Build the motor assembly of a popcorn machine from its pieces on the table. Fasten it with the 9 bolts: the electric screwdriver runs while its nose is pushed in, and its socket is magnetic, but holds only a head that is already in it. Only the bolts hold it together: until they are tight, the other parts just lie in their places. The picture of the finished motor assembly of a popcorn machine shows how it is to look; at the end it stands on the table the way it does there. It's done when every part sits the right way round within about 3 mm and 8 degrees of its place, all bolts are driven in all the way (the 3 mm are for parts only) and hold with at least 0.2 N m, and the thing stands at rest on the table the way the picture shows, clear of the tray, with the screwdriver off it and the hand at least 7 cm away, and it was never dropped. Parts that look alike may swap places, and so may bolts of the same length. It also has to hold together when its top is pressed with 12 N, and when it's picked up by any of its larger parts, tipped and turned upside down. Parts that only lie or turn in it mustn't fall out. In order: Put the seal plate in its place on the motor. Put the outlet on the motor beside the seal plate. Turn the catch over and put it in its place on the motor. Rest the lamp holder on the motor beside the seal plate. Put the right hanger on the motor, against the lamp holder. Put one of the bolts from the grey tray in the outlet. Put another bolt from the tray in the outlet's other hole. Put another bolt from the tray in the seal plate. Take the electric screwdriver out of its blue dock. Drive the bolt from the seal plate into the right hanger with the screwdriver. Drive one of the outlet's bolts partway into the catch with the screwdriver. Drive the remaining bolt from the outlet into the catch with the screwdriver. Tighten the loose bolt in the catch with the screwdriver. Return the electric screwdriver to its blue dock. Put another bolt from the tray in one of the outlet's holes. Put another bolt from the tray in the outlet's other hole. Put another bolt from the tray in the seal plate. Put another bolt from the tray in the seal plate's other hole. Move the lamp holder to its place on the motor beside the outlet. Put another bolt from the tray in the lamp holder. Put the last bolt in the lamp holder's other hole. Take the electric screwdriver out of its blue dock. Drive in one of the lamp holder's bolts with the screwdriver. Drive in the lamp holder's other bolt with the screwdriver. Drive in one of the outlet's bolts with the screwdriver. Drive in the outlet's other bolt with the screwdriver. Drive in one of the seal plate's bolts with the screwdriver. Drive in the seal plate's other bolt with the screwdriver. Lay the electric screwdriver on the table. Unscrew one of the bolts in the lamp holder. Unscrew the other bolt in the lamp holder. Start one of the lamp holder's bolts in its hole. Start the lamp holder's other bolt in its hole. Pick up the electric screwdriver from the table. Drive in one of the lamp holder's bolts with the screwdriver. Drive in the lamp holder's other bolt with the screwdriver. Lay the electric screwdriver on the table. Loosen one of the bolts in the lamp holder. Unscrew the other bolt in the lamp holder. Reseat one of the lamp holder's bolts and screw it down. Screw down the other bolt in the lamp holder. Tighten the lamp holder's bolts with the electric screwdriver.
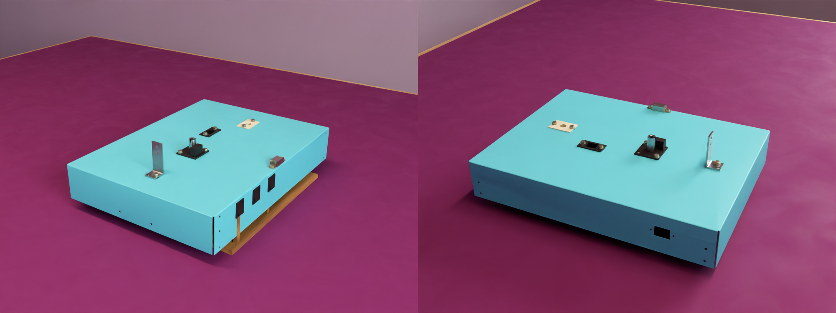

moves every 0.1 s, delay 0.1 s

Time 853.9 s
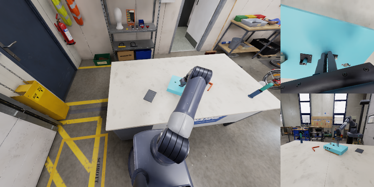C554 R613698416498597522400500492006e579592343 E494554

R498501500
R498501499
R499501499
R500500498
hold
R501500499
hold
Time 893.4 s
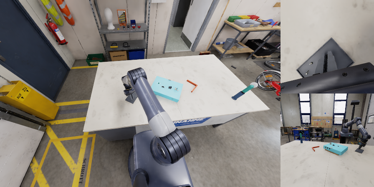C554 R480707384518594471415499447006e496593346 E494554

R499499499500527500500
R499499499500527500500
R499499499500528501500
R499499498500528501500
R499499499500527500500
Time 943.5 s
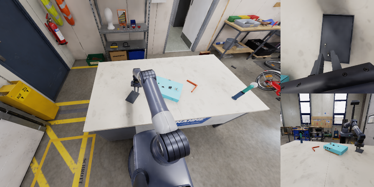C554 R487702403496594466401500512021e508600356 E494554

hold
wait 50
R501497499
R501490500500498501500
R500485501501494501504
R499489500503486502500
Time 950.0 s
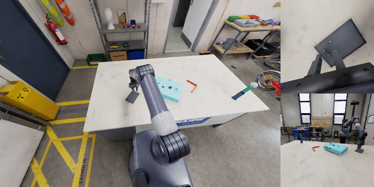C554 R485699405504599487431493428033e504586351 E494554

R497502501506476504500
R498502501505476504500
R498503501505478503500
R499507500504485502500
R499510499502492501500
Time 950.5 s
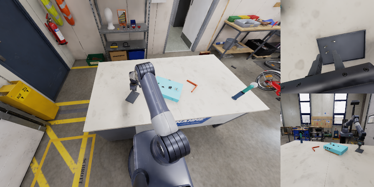C554 R483701405501600497466498406030e503583350 E494554

R500507499
hold
hold
hold
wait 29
R501499499500500501494
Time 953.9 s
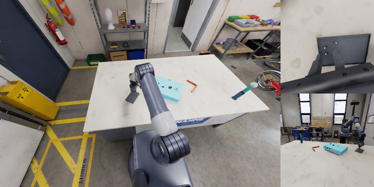C554 R483704405500600499473499404030e503585350 E494554

R501501499500499501500
R500502500500498500494
R500503500500498500494
R501503500
R501502500500500500497
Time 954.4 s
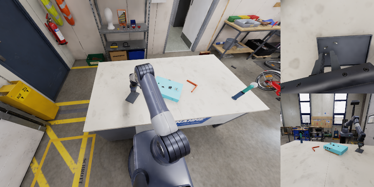C554 R483705406500600499475499403018e503586350 E494554

R500502500
hold
hold
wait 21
R500501499
R500502499
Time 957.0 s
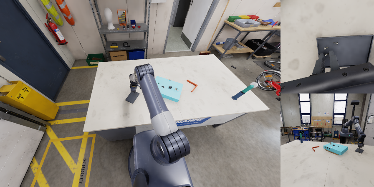C554 R483706406500600499475499403015e503587351 E494554

R501502499
R501501499
R501501499
R501501499
R501501499
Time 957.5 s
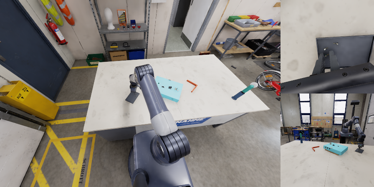C554 R483708406500600499475499403015e503588351 E494554

hold
R500501500
R500501499
R501499499
hold
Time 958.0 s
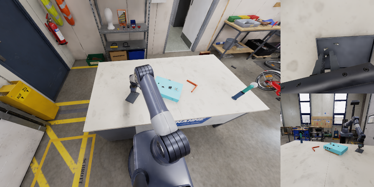C554 R482708406500600499475499403015e503588351 E494554

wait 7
R500499499500500500497
hold
R501499500501500500497
R501499500
hold
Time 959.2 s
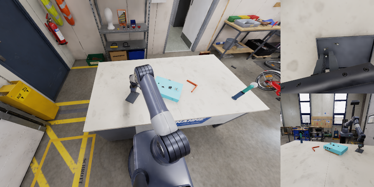C554 R483708406500600499475499403012e503588351 E494554

hold
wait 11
R501498499500502500500
R500493499500508500500
R499490499500514500500
R498493499500521500500
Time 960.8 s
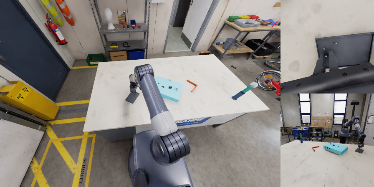C554 R482707406500600499467499405012e503587351 E494554

R498497499500526501500
R498498499500528501500
R499498499500528500500
R498498499500527500500
R498499499500528500500
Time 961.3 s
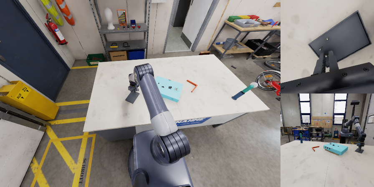C554 R481705405500600499426499433012e502586350 E494554

R498499499500528500500
R498499499500528500500
R498499499500528501500
R499500499500528501500
R499500499500528500500
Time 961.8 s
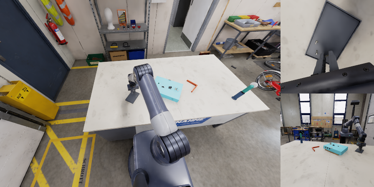C554 R479705405499600499402499480012e501586350 E494554

R498500499500528500500
R498500499500528500500
R499501499500526500500
R499504499500521500500
R499506498500514500500
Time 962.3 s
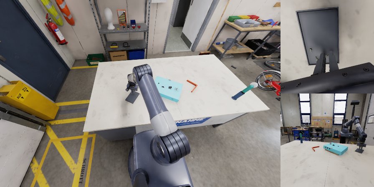C554 R478707405499600499406500534012e500587350 E494554

R500504498500507500500
hold
hold
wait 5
R500500500
hold
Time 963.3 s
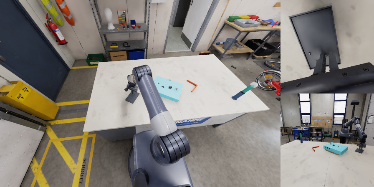C554 R478708405500600499408500540012e500588350 E494554

R500501500
hold
hold
R501499499
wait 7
R501499499500500500509
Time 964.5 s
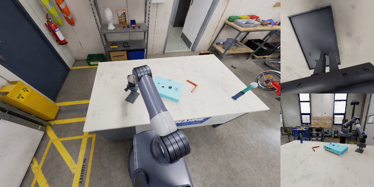C554 R478708405500600499408500540012e500589350 E494554

hold
hold
R500499500
hold
hold
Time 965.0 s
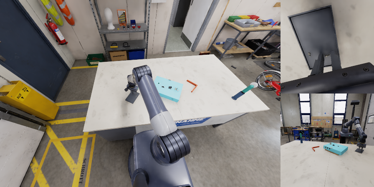C554 R478708405500600499408500540021e500589350 E494554

R501499499
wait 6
R501497499501500500505
R501493499
R500490500500500501513
R500489499
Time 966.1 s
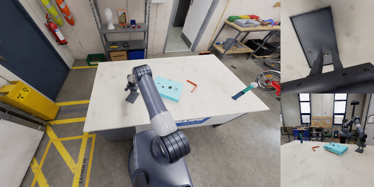C554 R478706405500600500408500540030e500587350 E494554

R500490499
hold
hold
hold
hold
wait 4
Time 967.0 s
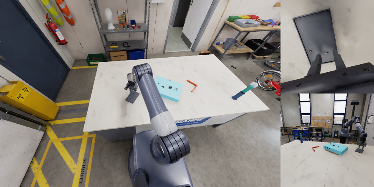C554 R477704405499600500408499540034e500585349 E494554

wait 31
R501498500
R501492499500501501500
R501485499499503503497
R502487498497510508500
R503493497494517513497
R504496496493519515500
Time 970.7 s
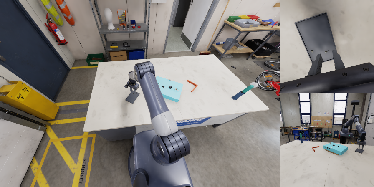C554 R480701402490599497414493551028e505583347 E494554

R503496496494520516497
R503497497494520516500
R503497498494520516497
R502498498494519516500
R501498498494520516500
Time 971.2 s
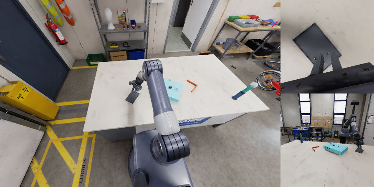C554 R479698403457590495447479582022e515580352 E494554

R500498499494520516500
R500498499494520516500
R502499499494519516500
R502499499494519516500
R502499500494520516500
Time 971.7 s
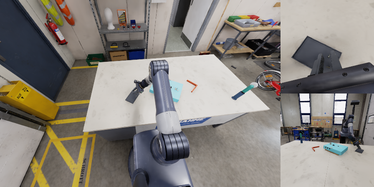C554 R479697403432573507488479597022e524583354 E494554

R503499500494520516500
R504499501494519516500
R504500501494520516500
R502502501494520517500
R501503502495518516500
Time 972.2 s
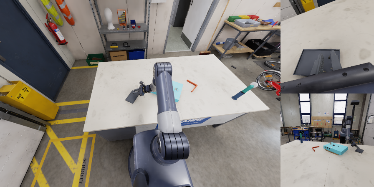C554 R480697404419552528530494595022e529588356 E494554

R499508501496512510500
R496510500
R496507500
hold
hold
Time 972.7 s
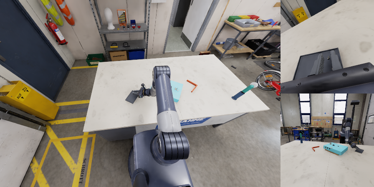C554 R479701405419546535540501592022e528594358 E494554

R501499499
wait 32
R500500499500500500497
R500501500
R499502500
R499503500501501500497
R499503500
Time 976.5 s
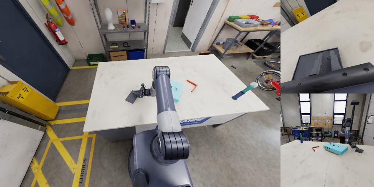C554 R479702405419546535540501592019e528595358 E494554

R499503499500500500497
R499503499
R500502499
R500502499500501500500
R500502499
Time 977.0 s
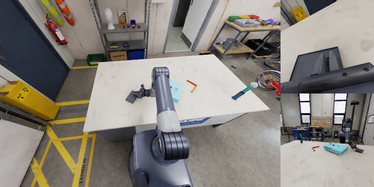C554 R478704405419546536540500591013e528597358 E494554

R500503499
R501502500500500500503
hold
R500500499500500500497
hold
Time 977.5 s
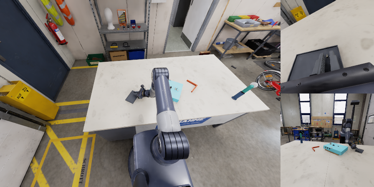C554 R478706405419546536541500591016e527598358 E494554

R500501499
hold
R500499499
hold
R500499499500500500503
R501499499
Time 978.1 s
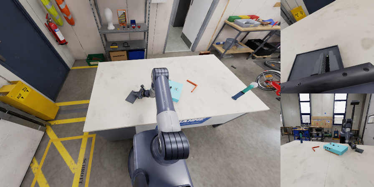C554 R478706405419546536541500591016e527598358 E494554

R501499499500500500497
hold
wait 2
R500500500
hold
R500500499500500500503
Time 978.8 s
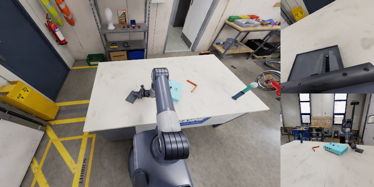C554 R478706405419546536541500591013e527598359 E494554

R500500499500500500503
R501500499500500500497
hold
hold
R500500499
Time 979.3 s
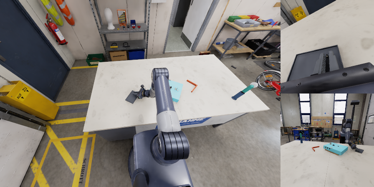C554 R478706405419546536541500591013e527598359 E494554

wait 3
R500500499500500500503
hold
R500500499500500500497
hold
hold
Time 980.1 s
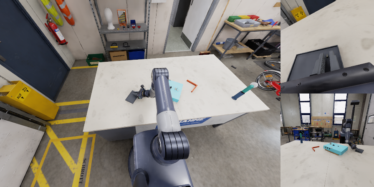C554 R478706405419546536541500591012e527598359 E494554

hold
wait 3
R501500499500500500503
hold
R501500499500500500497
hold
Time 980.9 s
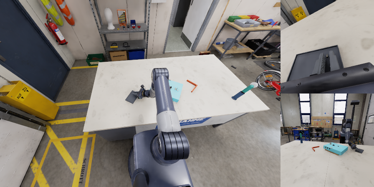C554 R478706405419546536541500591014e527598359 E494554

R500500499500500500497
hold
hold
hold
hold
hold
hold
hold
hold
hold
hold
hold
hold
hold
hold
hold
hold
R500500499
hold
hold
R500501499
hold
R500501499
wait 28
R500501499500500499497
hold
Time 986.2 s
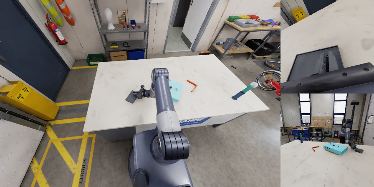C554 R478706406419545537541500591010e527599359 E494554

R500501499499500500497
R500501499499500500497
hold
R500501499500500499500
R500501499500500499504
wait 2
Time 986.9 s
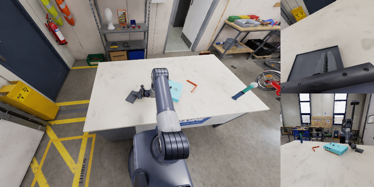C554 R477706406419546536541500591006e527598359 E494554

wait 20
R501499499
R501490499
R503478499499500499500
R509469501498500496500
R517465502497500493500
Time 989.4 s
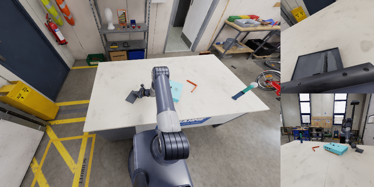C554 R478702405419547536541501591006e527594358 E494554

R527464504495500489500
R535466505493500487500
R541472505493499485500
R543479504492499484500
R543485505492500483500
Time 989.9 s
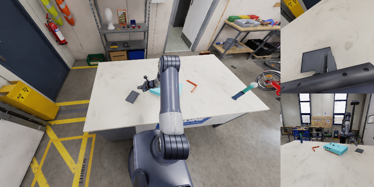C554 R496683408433568529541501591006e535568348 E494554

R543490506492500483500
R545491506491500482500
R547492506491500481500
R550495507491500481500
R553498508490500480500
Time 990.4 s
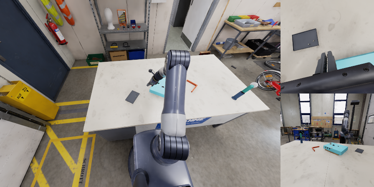C554 R518678411457588517541502591006e539563344 E494554

R556499507490500479500
R557499506490500479500
R555502506490499481500
R554505507491499482500
R551508507492500483500
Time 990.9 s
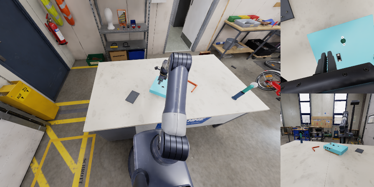C554 R551678416495600498542504591005e545572349 E494554

R545509507493500485500
R538508505495500488500
R531507502496500491500
R520509500
R511512499499499498500
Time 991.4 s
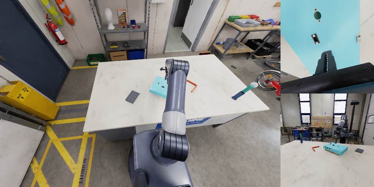C554 R571682418516598488543504590005e548582353 E494554

R505508498
R501502498500500499500
hold
hold
hold
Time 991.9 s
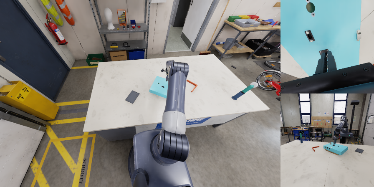C554 R574685418519597487543504590005e549585354 E494554

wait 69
R500501500
R500503500
R500504499
R500504499
R500504499
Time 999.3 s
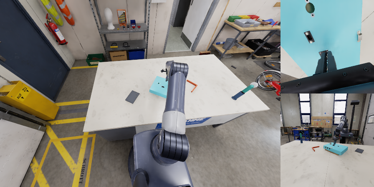C554 R574686418519597487543504590005e549586354 E494554

R500503499
R500503499
R500503499
R500502499
R500501499
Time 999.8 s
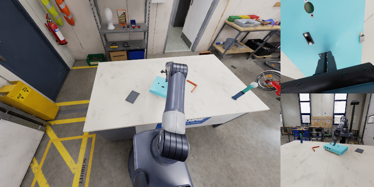C554 R574689418519597487543504590005e549588354 E494554

hold
R500500499
hold
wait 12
R501501499
R500502499
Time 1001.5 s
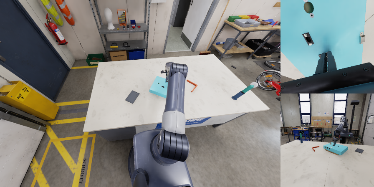C554 R574689418519597487543504590005e549588355 E494554

R500502499
R500501499
R500501499
R500501499
R500501499
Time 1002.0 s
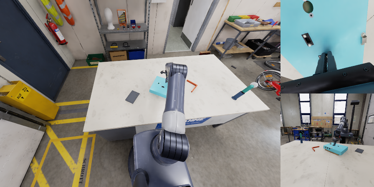C554 R574691418519597487543504590005e549589355 E494554

hold
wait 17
R500501499
R499502500
hold
hold
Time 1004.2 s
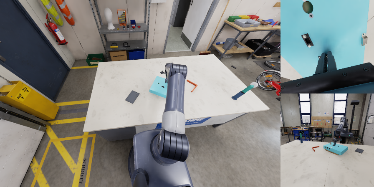C554 R574691418519597487543504590005e549589355 E494554

R499502499
R499502498
R500502497
R501502497
R502502498
